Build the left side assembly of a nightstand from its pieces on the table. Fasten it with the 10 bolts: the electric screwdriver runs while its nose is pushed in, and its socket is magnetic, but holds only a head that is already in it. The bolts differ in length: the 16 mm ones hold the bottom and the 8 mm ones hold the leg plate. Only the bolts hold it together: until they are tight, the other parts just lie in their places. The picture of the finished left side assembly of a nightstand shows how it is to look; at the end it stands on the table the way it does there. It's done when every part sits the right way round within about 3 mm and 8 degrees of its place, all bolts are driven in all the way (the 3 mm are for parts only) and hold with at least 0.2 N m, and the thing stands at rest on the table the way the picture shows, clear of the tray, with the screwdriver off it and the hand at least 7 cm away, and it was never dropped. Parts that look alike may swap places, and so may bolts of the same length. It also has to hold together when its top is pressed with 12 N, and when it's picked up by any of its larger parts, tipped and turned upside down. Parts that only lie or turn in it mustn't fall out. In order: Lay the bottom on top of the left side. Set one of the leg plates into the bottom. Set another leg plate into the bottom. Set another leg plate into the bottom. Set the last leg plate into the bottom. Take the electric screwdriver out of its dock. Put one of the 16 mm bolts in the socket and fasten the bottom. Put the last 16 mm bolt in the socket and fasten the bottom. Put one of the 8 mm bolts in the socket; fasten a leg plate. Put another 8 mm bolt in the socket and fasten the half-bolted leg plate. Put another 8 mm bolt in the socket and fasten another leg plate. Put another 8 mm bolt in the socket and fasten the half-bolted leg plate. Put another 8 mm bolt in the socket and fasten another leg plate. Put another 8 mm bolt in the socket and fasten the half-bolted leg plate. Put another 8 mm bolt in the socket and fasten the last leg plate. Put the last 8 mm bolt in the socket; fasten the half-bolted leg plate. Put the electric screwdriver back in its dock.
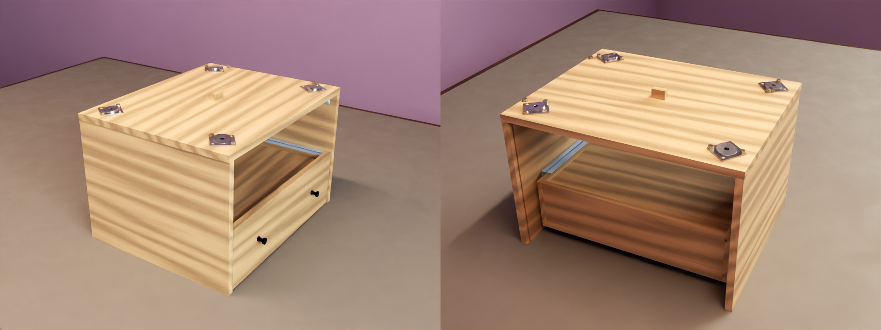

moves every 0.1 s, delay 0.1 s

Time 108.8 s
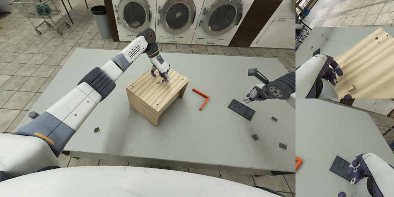C553 R628624339485599502573510567024t516520606i516575607m506544573r490540565l479539559e641570241 L518619372499600501421498562026t516482607i516424608m506457574r490460566l479461560e459576322

R530540480499513497500
R530539477499512497500
R529539474498511496500
R529537473498510495500
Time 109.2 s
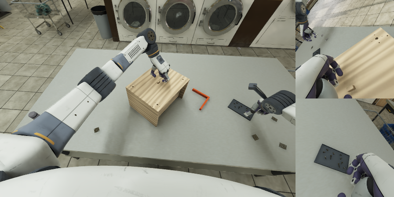C553 R641642331489599503585508552026t516519606i516575607m506544574r490540566l479539559e641570237 L518619372499600501421498562026t516482607i516424608m506457574r490460566l479461560e459576322

R529536471499510495500
R528534469499509495500e501498493
R526531468498508495500
R523529471498507496500
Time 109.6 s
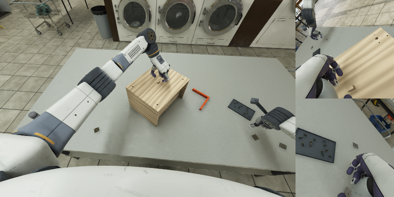C553 R653657319496600502592503540026t516519606i516575607m506544574r490540566l479539559e641571234 L518619372499600501421498562026t516482607i516424608m506457574r490460566l479461560e459576322

R516528479499505497500
R509526487500503498500
R504521494
R502516498
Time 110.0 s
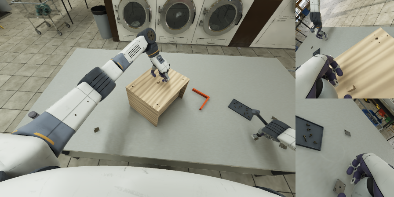C553 R660667310500600501594500533026t516519606i516575607m506544574r490540566l479539559e641573232 L518619372499600501421498562026t516482607i516424608m506457574r490460566l479461560e459576323

R500512500
R500509500
R500505500
hold
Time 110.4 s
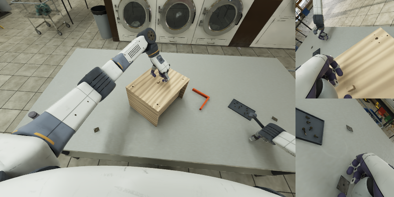C553 R661674309500600501595499532026t516519606i516575607m506544574r490540566l479539559e639578232 L518619372499600501421498562026t516482607i516424608m506457574r490460566l479461560e459576322

hold
hold
hold
R500500500
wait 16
R500501500
R501503500
R501504500
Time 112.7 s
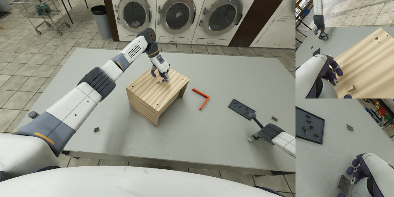C553 R661675309500600501595499532026t516519606i516575607m506544574r490540566l479539559e639578232 L518619372499600501421498562026t516482607i516424608m506457574r490460566l479461560e459576322

R501504500
R500503500
R500502500t500504500i500496500
R499502500t500502500i500498500
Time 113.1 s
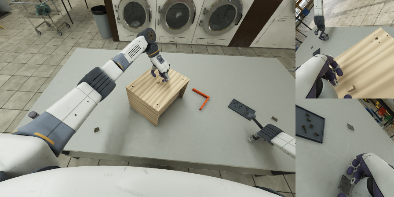C553 R662676309501600501595499532026t516519606i516575607m506544574r490540566l479539559e638579233 L518619372499600501421498562026t516482607i516424608m506457574r490460566l479461560e459576323

R499503500t500505499i500496499m500500497r500500498l500500498
Rt501506499i501495499r500500497
R500502500m500500497l501500497
Ri501496499m500500497r500500497
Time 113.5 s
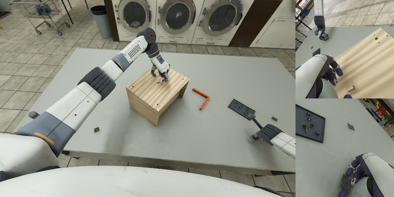C553 R661676309500600501595499532018t516524605i517570606m506544571r490540564l479539558e638580233 L518619372499600501421498562026t516482607i516424608m506457574r490460566l479461560e459576323

R501502500t501504500i501496500m500500497r500500497l501500498
Ri500497500m500500497r500500497l500500498
Rt500502500i499499500m500500497r500500497l500500498
Rt500503500i500498500r500501498l500501498
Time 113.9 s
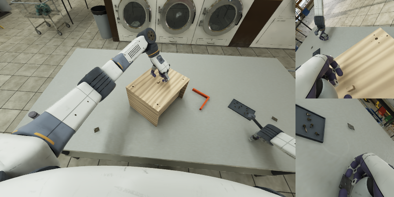C553 R662676309500600501595499532014t517526605i518567606m506544568r490540560l479539555e639580233 L518619372499600501421498562026t516482607i516424608m506457574r490460566l479461560e459576323

hold
Rr499502500l499501500
Rm500500501
hold
R500503500
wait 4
Re486527484
